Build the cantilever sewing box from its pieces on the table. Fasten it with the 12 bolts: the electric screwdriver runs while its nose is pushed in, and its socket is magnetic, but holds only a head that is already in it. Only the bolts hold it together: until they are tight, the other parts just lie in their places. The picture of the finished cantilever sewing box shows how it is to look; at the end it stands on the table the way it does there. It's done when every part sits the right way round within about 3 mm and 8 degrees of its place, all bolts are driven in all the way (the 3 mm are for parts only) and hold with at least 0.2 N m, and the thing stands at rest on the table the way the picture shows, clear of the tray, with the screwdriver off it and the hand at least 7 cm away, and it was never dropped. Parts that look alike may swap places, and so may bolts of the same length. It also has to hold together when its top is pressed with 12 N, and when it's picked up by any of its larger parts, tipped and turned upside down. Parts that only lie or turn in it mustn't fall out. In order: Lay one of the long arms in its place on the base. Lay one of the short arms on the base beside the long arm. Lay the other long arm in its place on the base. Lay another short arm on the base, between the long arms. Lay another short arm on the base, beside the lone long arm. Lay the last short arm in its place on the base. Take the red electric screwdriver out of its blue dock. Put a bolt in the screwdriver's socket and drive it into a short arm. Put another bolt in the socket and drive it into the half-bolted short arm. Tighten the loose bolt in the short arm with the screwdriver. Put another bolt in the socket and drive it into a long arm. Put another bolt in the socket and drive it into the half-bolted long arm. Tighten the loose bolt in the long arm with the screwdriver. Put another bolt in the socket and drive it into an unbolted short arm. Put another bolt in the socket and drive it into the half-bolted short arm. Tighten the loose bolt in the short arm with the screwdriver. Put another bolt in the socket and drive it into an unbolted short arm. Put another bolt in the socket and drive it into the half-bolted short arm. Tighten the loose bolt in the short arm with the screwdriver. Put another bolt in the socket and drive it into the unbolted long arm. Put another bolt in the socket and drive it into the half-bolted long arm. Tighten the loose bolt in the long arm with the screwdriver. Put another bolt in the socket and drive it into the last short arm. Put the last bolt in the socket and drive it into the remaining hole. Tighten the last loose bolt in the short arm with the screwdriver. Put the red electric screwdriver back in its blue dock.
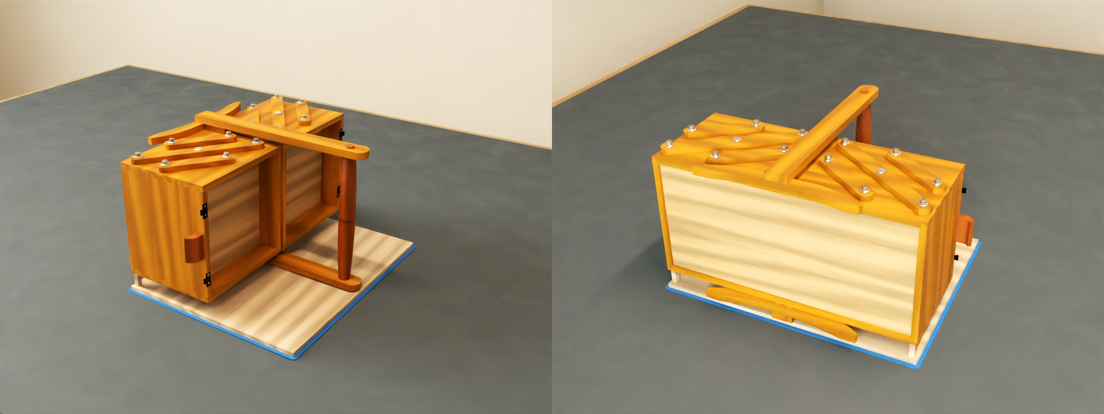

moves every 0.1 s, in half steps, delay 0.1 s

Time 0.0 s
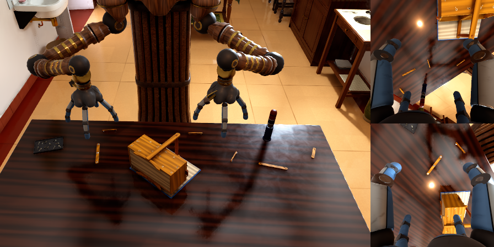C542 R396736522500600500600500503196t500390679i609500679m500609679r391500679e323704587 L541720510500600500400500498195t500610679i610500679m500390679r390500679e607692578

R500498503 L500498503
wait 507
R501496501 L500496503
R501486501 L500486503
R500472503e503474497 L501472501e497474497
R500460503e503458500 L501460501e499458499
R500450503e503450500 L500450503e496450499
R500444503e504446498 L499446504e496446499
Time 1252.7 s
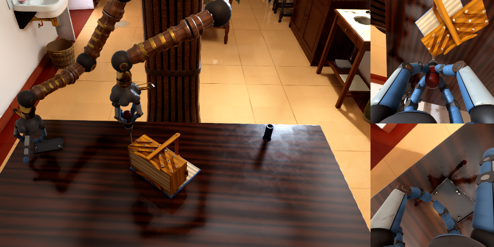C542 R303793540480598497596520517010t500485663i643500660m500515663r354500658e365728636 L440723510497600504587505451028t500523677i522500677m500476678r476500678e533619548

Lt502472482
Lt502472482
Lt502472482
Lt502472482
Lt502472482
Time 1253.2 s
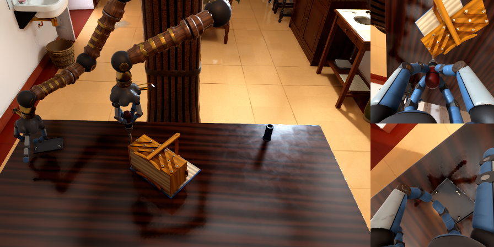C542 R303793540480598497596520517010t500485663i643500660m500515663r354500658e365728636 L440723510497600504587505451028t500523677i522500677m500476678r476500678e533620548

Lt502472482
Lt502472482
Lt502472482
Lt502472482
Lt502472482
Lt502472482
Lt502472482
Lt502472482
Lt502472482
Lt502472482
Lt502472482
Lt502472482
Lt502472482
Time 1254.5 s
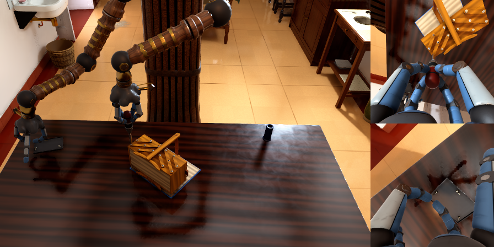C542 R303793540480598497596520517010t500485663i643500660m500515663r354500658e365728636 L440723510497600504587505451028t500523677i522500677m501476678r476500678e533620548

Lt502472482
Lt502472482
Lt502472482
Lt502472482r539501473
Lt502472481
Lt502472481m499542469
Lt502472481
Lt502472482m499542470
Lt502472482i464501475
Lt502472482
Lt502472482
Lt502472482
Lt502472482
Lt502472482
Lt502472482
Lt502472482
Lt502472482
Lt502472482
Lt502472482
Lt502472482
Lt502472482
Lt502472482
Lt502472482
Lt502472482
Lt502472482
Lt502472482
Lt502472482r539500472
Lt502472482
Lt502472482
Lt502472482
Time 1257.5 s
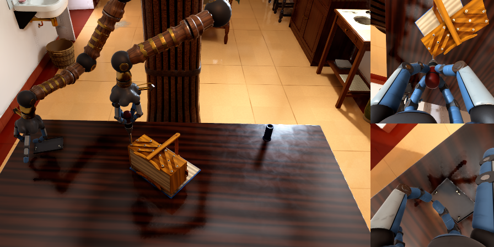C542 R303793540480598497596520517010t500485663i643500660m500515663r354500658e365728636 L440723510497600504587505451028t500523677i522500677m500476678r476500678e533620548

Lt502472482
Lt502472482
Lt502472482
L503496503t502472482
L503492503t502472482
L503490503t502472482
L503486503t502472482m500542469
L503482503t502472481
L503484503t502472482
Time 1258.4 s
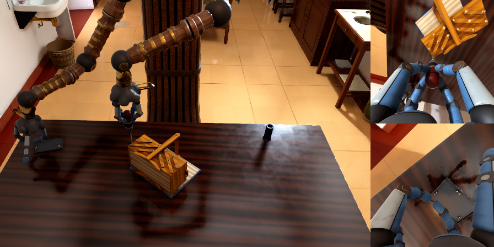C542 R303793540480598497596520517010t500485663i643500660m500515663r354500658e365728636 L440722510497600504587505451028t500523677i522500677m501476678r476500678e533619548

Lt502472482
Lt502472482
Lt502472482
Lt502472482
Lt502472482m499542469
